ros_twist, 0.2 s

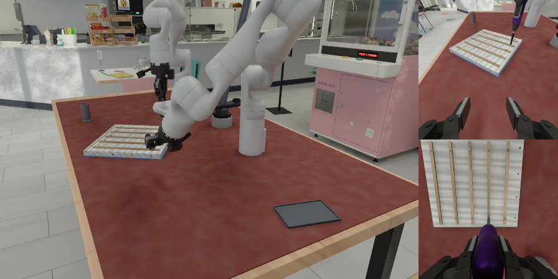R 315 50 177, 0 0 -100, -55 -83 0, 35. L 434 380 119, 0 -77 -64, -100 0 0, 60. Camera 730 1251 489, -44 -82 -36, -88 47 0

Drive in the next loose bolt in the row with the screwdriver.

right_twist: {linear: {x: 0.000, y: 0.000, z: -0.008}, angular: {x: 0.00, y: 0.00, z: 0.00}}
right_gripper: {position: 0.000}
left_twist: {linear: {x: 0.000, y: 0.000, z: 0.000}, angular: {x: 0.00, y: 0.00, z: 0.00}}
left_gripper: {position: 0.060}
